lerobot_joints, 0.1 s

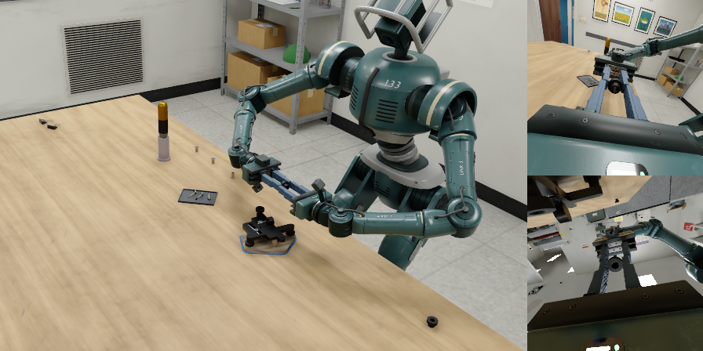R joints 51 44 -76 93 -15 42 -108, 441 -13 150, 0 100 0, -100 0 0, 25. L joints 43 41 -65 93 -27 45 -99, 441 13 150, 0 -100 0, -100 0 1, 34. Torso joints 355. Base. Camera 1401 1041 948, -57 -67 -48, -78 62 6
{"right_j1.pos": 50.7, "right_j2.pos": 43.9, "right_j3.pos": -75.9, "right_j4.pos": 93.3, "right_j5.pos": -15.4, "right_j6.pos": 42.3, "right_j7.pos": -107.9, "right_grip.pos": 23, "left_j1.pos": 42.9, "left_j2.pos": 41.5, "left_j3.pos": -64.6, "left_j4.pos": 92.9, "left_j5.pos": -27.1, "left_j6.pos": 45.0, "left_j7.pos": -99.4, "left_grip.pos": 31, "t1.pos": 355.0, "forward.pos": 0.0, "left.pos": 0.0, "turn_left.pos": 0.0}

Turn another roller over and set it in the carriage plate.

{"right_j1.pos": 50.7, "right_j2.pos": 44.0, "right_j3.pos": -75.8, "right_j4.pos": 93.1, "right_j5.pos": -15.4, "right_j6.pos": 42.6, "right_j7.pos": -107.9, "right_grip.pos": 17, "left_j1.pos": 43.6, "left_j2.pos": 42.5, "left_j3.pos": -65.1, "left_j4.pos": 93.6, "left_j5.pos": -27.7, "left_j6.pos": 44.8, "left_j7.pos": -98.5, "left_grip.pos": 31, "t1.pos": 355.0, "forward.pos": -0.1, "left.pos": -0.1, "turn_left.pos": 0.0}
